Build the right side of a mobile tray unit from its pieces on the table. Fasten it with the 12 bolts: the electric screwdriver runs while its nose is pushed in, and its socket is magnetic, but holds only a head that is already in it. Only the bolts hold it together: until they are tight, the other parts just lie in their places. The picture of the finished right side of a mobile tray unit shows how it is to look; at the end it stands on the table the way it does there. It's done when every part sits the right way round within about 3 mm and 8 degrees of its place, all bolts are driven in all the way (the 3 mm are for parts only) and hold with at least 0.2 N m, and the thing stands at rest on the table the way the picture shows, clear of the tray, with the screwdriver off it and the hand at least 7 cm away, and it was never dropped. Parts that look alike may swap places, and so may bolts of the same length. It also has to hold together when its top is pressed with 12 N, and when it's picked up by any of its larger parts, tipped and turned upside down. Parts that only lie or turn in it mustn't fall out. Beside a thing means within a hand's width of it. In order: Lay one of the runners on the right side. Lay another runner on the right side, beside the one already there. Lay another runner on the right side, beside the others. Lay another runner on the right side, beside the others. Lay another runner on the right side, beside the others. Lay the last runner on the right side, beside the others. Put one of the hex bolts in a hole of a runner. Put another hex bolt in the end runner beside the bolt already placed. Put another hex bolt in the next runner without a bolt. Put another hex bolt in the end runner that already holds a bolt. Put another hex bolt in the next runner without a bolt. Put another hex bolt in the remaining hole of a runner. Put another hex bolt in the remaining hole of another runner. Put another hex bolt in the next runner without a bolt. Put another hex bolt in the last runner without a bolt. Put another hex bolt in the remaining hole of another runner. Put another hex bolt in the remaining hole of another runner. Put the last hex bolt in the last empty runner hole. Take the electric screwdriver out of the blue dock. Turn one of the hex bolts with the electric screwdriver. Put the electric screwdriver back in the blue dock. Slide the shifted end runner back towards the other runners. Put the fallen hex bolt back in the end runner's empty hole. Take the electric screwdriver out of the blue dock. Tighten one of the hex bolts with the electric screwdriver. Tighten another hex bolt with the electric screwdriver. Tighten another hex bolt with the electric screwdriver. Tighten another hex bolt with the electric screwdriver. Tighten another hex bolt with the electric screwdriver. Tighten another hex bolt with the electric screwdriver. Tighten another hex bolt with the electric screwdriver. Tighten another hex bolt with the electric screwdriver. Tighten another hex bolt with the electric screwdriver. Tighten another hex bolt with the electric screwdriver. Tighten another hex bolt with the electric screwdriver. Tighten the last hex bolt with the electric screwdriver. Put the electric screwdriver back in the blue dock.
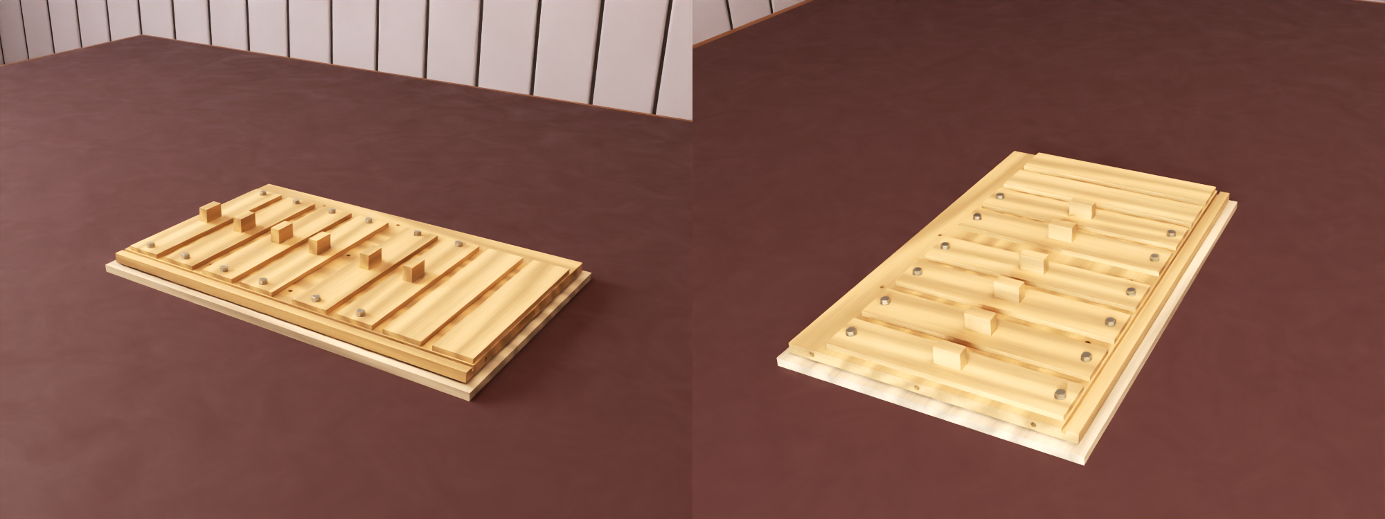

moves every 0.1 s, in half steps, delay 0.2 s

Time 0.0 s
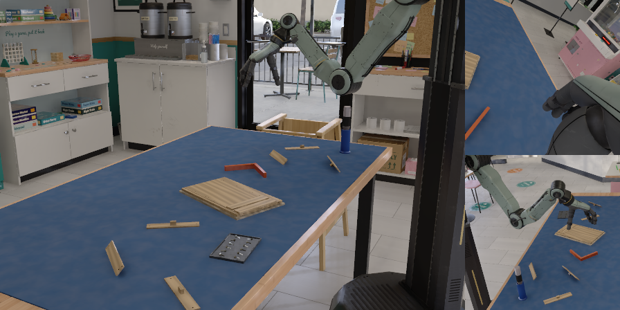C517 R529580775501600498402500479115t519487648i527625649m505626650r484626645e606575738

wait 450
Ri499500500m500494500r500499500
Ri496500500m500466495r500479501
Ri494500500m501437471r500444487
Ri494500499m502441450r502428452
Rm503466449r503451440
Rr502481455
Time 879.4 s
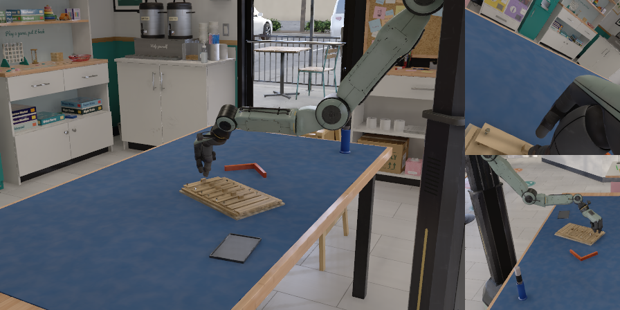C517 R471646691491599507451489586004t520539649i521573650m508552589r487548580e575583634

hold
hold
hold
hold
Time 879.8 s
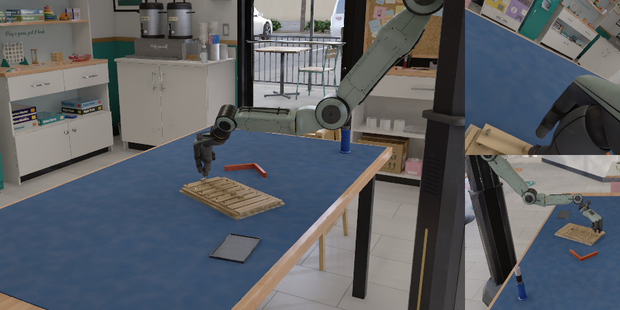C517 R472646691491599507451489586004t520539649i521573650m508552589r487548580e575583634

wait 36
R500508500
R503516501
R503524501
R503528501
R503522501
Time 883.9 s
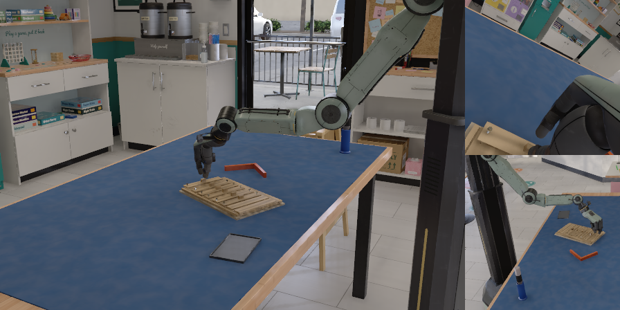C517 R472648691491599507451489586004t520539649i521573650m508552589r487548580e575583634

R500512500t500502500i500498500
R500504500t500504499i500497499r500500499
Rt501508498i501493498m500500497r500500497
Rt501511497i502490497m500500496r500500496
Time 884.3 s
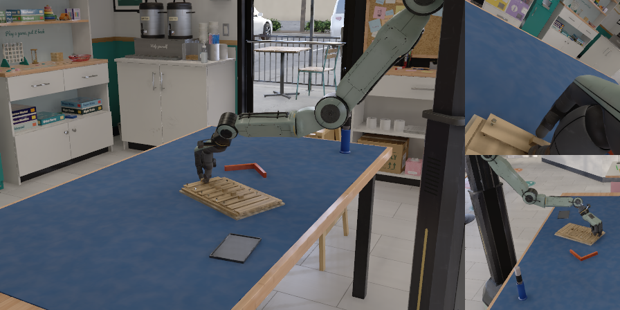C517 R472652691491599507451489586004t520540649i521573650m508552589r487548580e575582634

Rt501511497i502489497r500500496
R500496500m500500496r500500497
R500492500m500500496r500500497
R500492500t501509497m500500496r500500497
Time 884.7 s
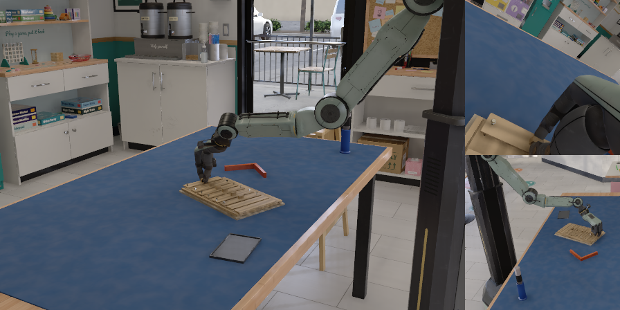C517 R472653691491599507451489586000t520545648i522568649m508552586r487548576e575582634

R500490500i501493497m500500496r500501497
R500488500m500500496r500501497
R500488500m500500496r500501497
Rm500501497r500501497
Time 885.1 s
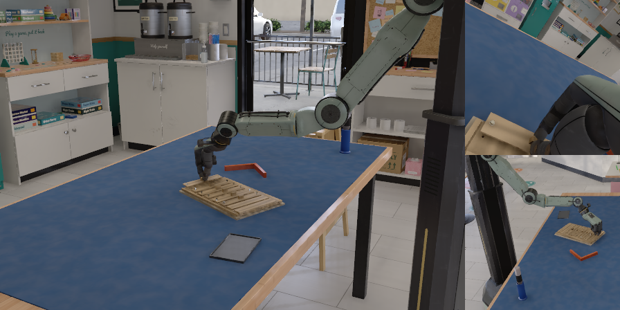C517 R472651691491599507451489586000t520547647i523565649m508552581r487549572e575582634

hold
Rm500501499r500502498
hold
hold
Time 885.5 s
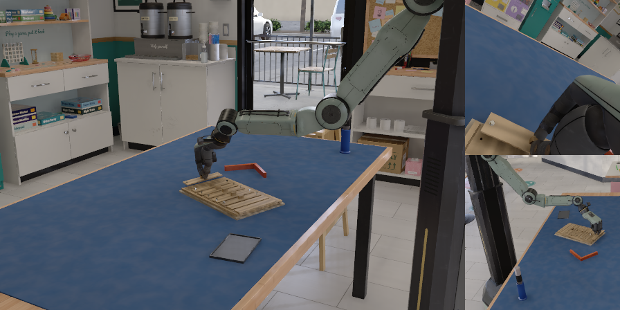C517 R472649691491599507451489586000t520547647i522565648m508553576r487551568e575583634

hold
hold
hold
hold
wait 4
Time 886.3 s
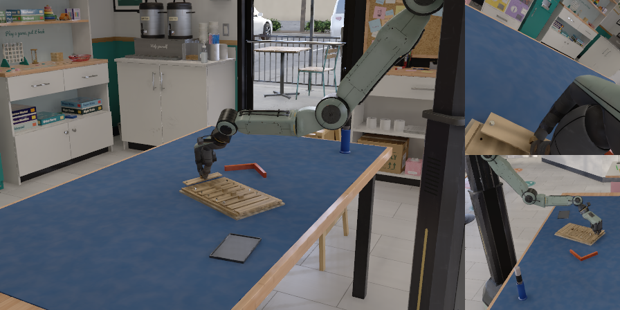C517 R472649691491599507451489586000t520547647i522565648m508554576r487552567e575583634

hold
hold
hold
hold
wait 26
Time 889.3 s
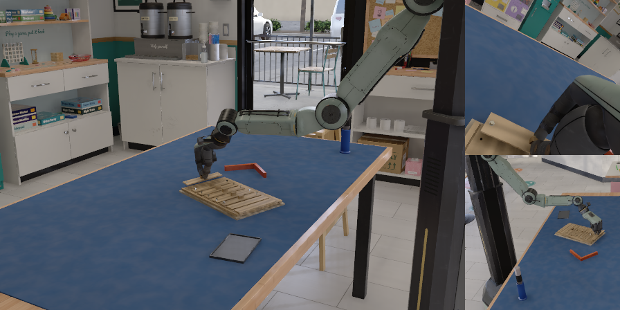C517 R472649691491599507451489586000t520547647i522565648m508554576r487552567e575583634

hold
hold
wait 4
R501500497497500499500
R503500496496500497500
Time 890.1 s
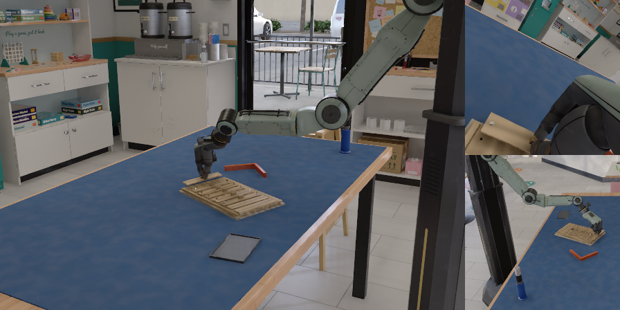C517 R472649691491599507451489586000t520547647i522565648m508554576r487552567e575583634

R505498496494500496500
R507500492490502494500
R506500490489502492500
R505502491490500494500
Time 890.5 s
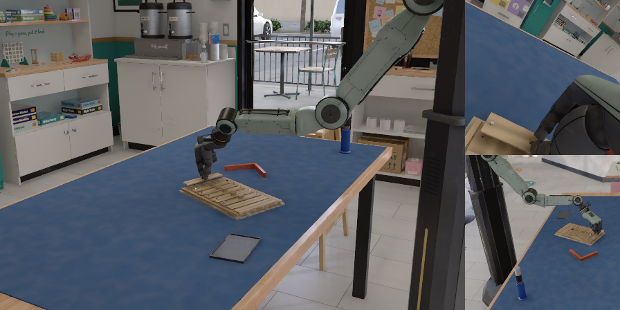C517 R473649690493600504450493587000t520547647i522565648m508554576r487552567e575582635

R505502496494500496500
R504504498
R499502498498500501500
hold
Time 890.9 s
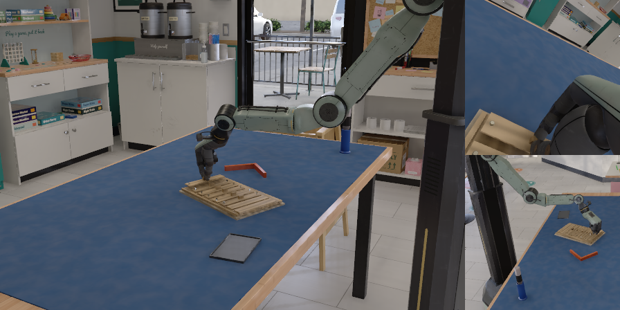C517 R474650688497600498451501587000t520547647i522565648m508554576r487552567e574581635

R500498500
hold
hold
hold
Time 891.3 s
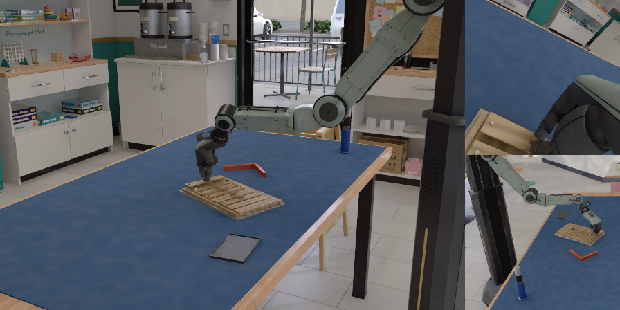C517 R474650688497600497451501587000t520547647i522565648m508554576r487552567e574581636

hold
hold
hold
hold
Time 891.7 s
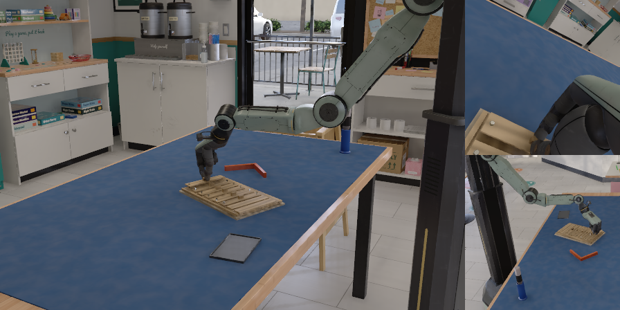C517 R474650688497600497451501587000t520547647i522565648m508554576r487552567e574581636

hold
hold
hold
hold
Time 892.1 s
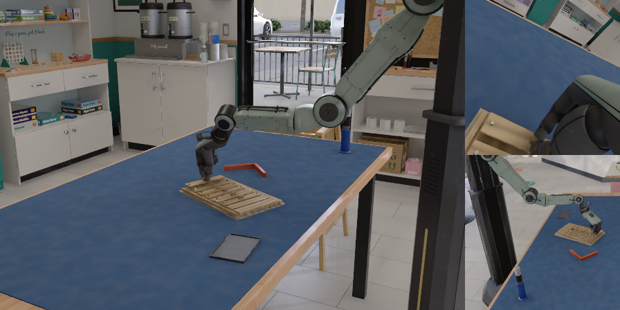C517 R474650688497600497451501587000t520547647i522565648m508554576r487552567e574581636

hold
hold
hold
hold
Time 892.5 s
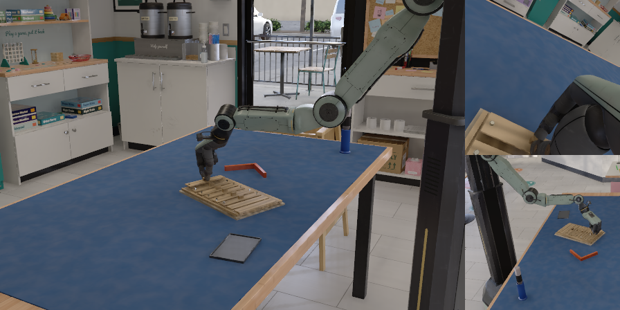C517 R474650688497600497451501587000t520547647i522565648m508554576r487552567e574581636

hold
hold
hold
hold
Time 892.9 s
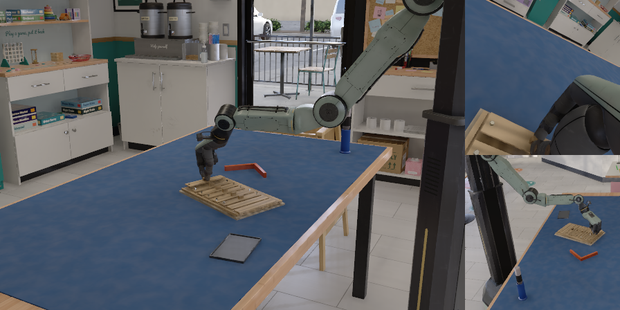C517 R474650688497600497451501587000t520547647i522565648m508554576r487552567e574581636

hold
hold
hold
hold
hold
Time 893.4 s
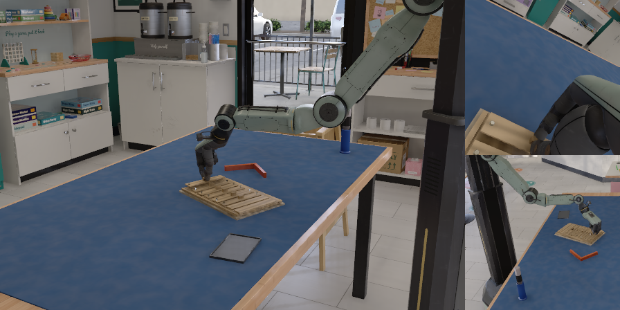C517 R474650688497600497451501587000t520547647i522565648m508554576r487552567e574581636

hold
hold
hold
hold
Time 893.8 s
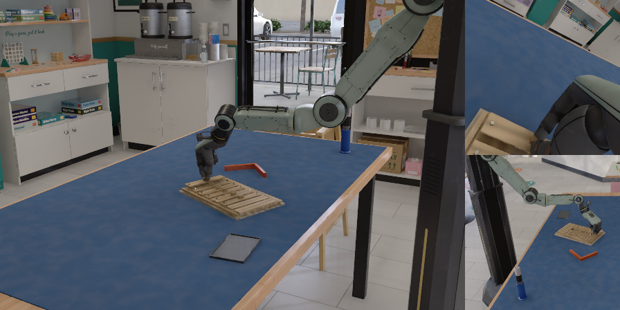C517 R474650688497600497451501587000t520547647i522565648m508554576r487552567e574581636

hold
hold
hold
hold
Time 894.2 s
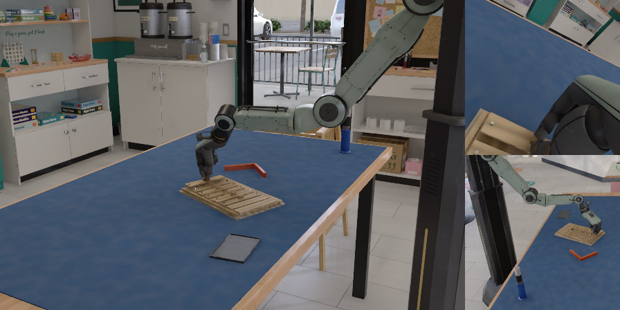C517 R474650688497600497451501587000t520547647i522565648m508554576r487552567e574581636

hold
hold
hold
hold
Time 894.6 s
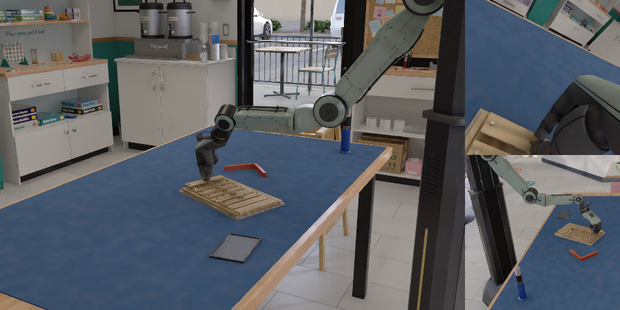C517 R474650688497600497451501587000t520547647i522565648m508554576r487552567e574581636

hold
hold
hold
hold
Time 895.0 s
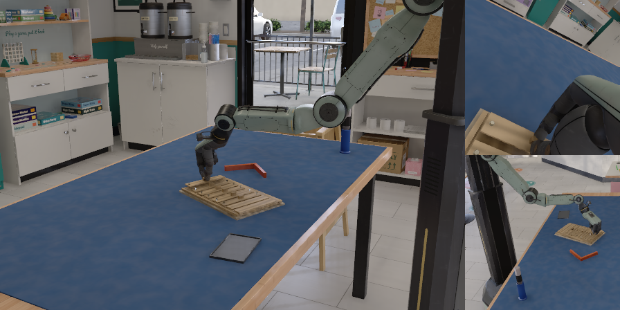C517 R474650688497600497451501587000t520547647i522565648m508554576r487552567e574581636

hold
hold
hold
hold
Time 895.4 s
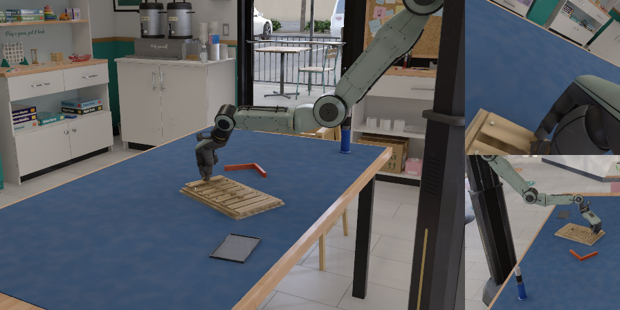C517 R474650688497600497451501587000t520547647i522565648m508554576r487552567e574581636

hold
hold
hold
hold
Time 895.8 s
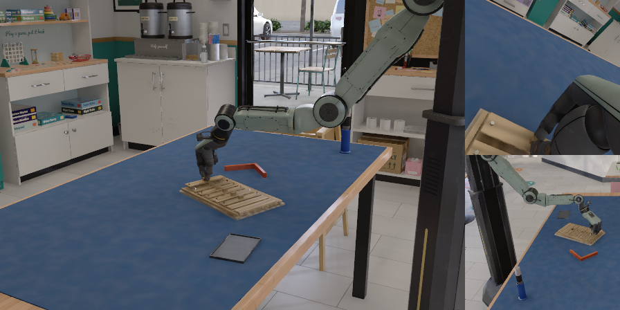C517 R474650688497600497451501587000t520547647i522565648m508554576r487552567e574581636

hold
hold
R500500500504502498500
R499502498
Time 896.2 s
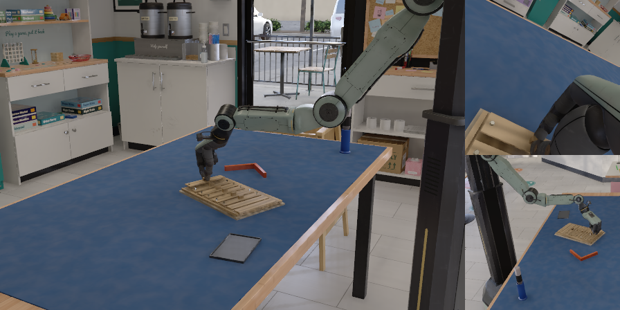C517 R474650688497600497451501587000t520547647i522565648m508554576r487552567e574581636

R499504498
R502506499
R503506501
hold
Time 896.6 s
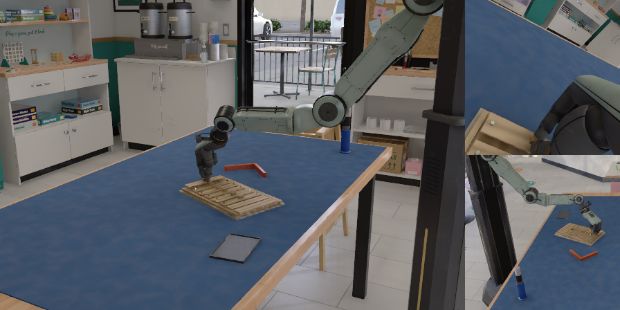C517 R474651688498600499452500588000t520547647i522565648m508554576r487552567e573581635

R500502500
hold
hold
hold
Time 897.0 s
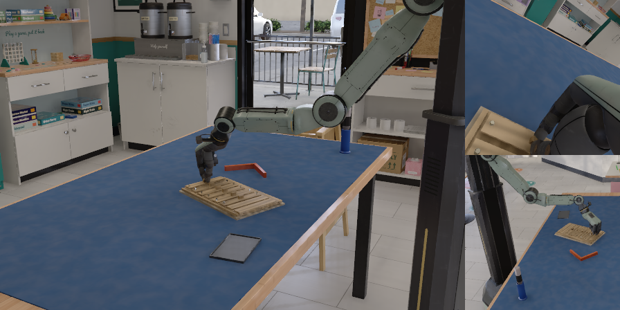C517 R474652688498600499452500588000t520547647i522565648m508554576r487552567e573581635

hold
hold
hold
hold
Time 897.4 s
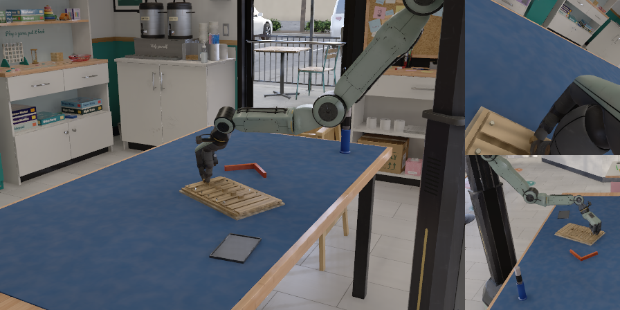C517 R474652688498600499452500588000t520547647i522565648m508554576r487552567e573581635

hold
hold
hold
hold
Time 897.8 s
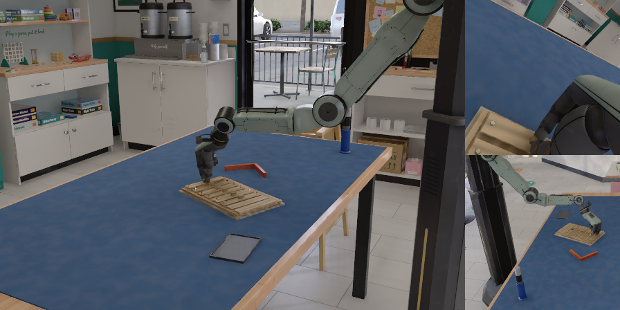C517 R474652688498600499452500588000t520547647i522565648m508554576r487552567e573581635

hold
hold
hold
hold
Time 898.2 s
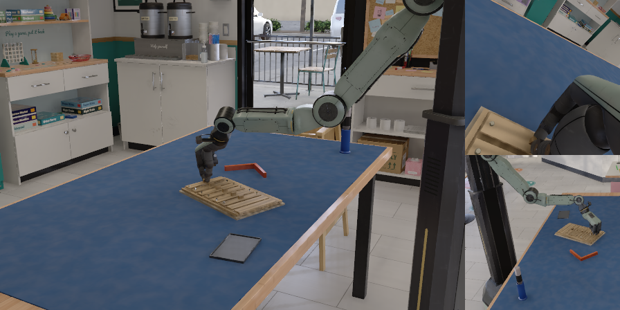C517 R474652688498600499452500588000t520549647i523564648m508554576r487552567e573581635

hold
hold
hold
Rt500503499i500497499
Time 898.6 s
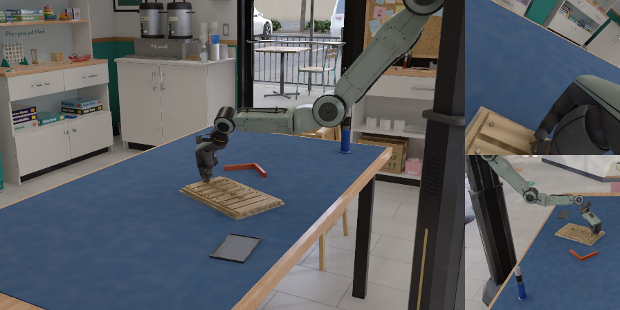C517 R474652688498600499452500588000t520549647i523564648m508554576r487552567e573581635

Rr500500501
Rt500504499i500496499
Ri501495499
hold
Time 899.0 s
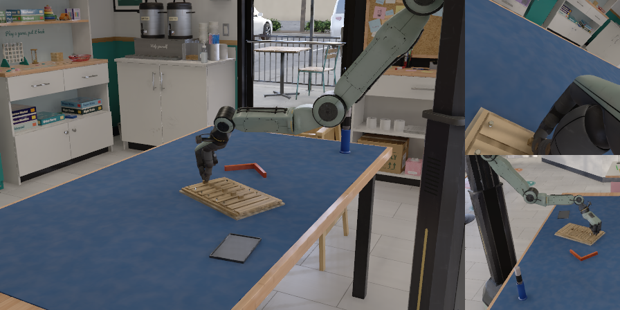C517 R474651688497600499452500588000t520551646i523563648m508554576r487552568e573581635

Rt502506498i501493498
Rr500500499
hold
hold
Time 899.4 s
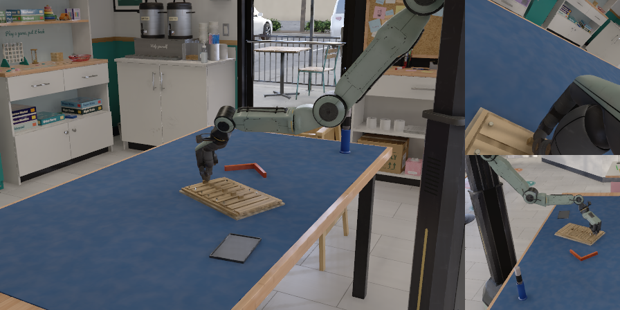C517 R474651688497600499452500588000t519551646i523563648m508554576r487552568e573581635

Rt502506498
Rm500500499
Ri501493497
hold
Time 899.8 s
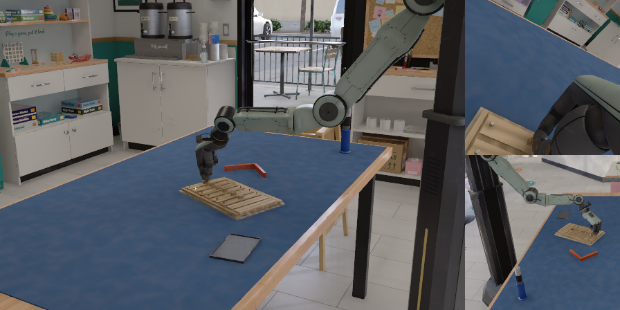C517 R474651688497600499452500588000t519552646i523563649m508554576r487552567e573581635

hold
hold
hold
Rt502506499
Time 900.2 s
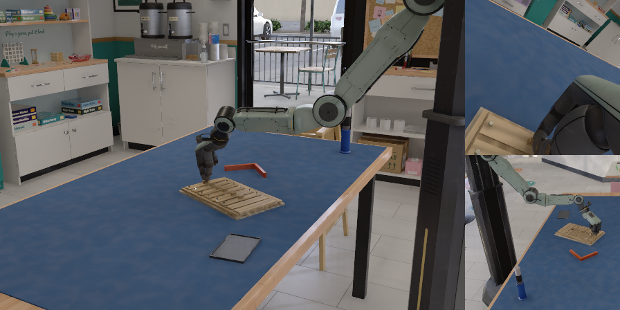C517 R474651688498600499452500588000t519552646i523563648m508554576r487552567e573581635

hold
hold
hold
hold
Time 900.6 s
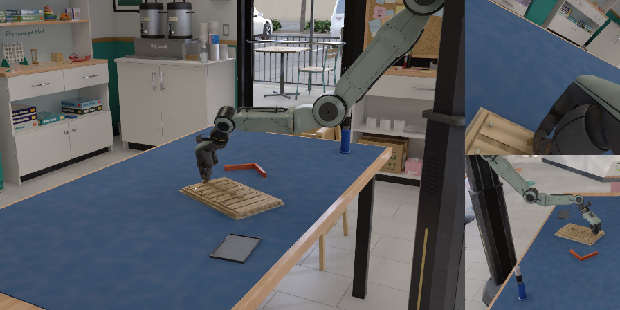C517 R474651688497600499452500588000t519552646i523563648m508554576r487552567e573581635

hold
hold
Rt502506498
hold
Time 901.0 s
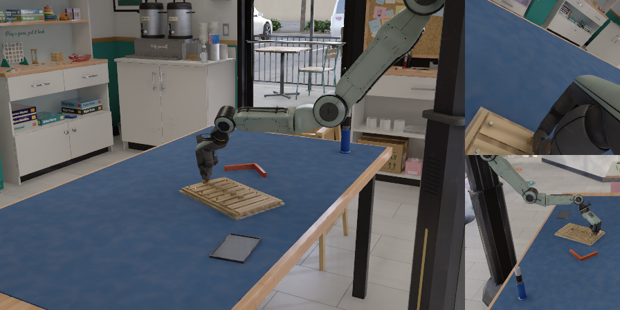C517 R474651688497600499452500588000t519552647i523563648m508554576r487552567e574581635

hold
Ri501492497
hold
hold
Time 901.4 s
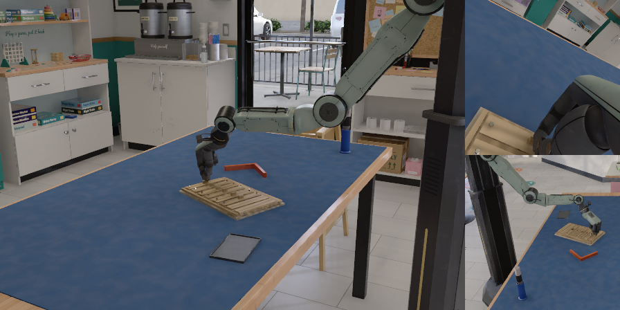C517 R474651688497600499452500588000t518552646i523563649m508554576r487552567e574581635

R500508500
R498510501
R498502501
hold
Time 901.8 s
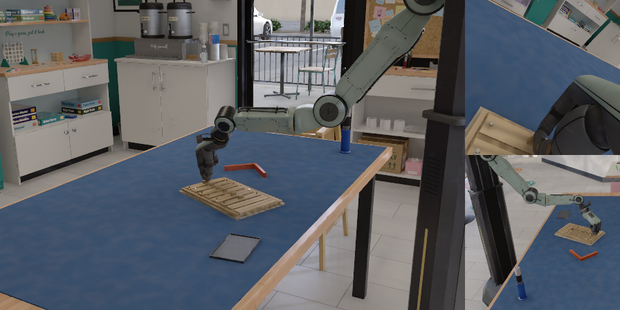C517 R474651688497600499452500588000t518551646i523563649m509554576r487552567e574581635

hold
hold
hold
hold
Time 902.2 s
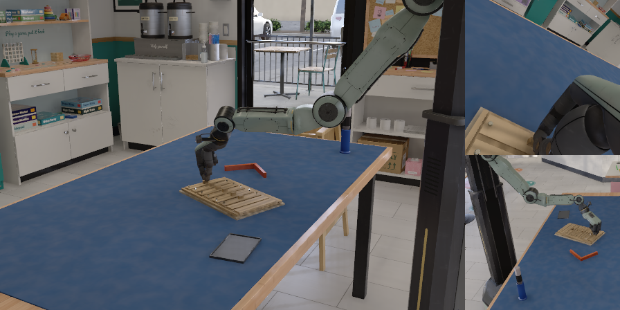C517 R474651688498600499452500588000t518552646i523563648m508554576r487552567e574581635

hold
hold
hold
hold
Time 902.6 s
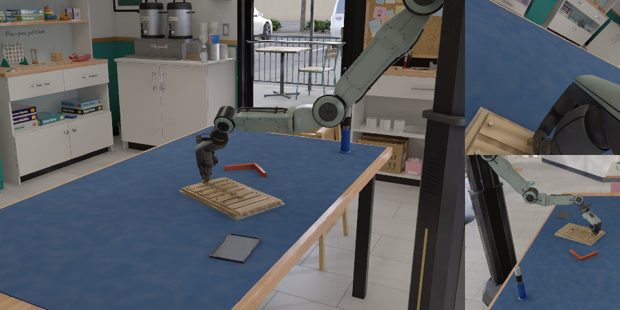C517 R474651688498600499452500588000t518552646i523563648m508554576r487552567e573581635

hold
hold
hold
hold
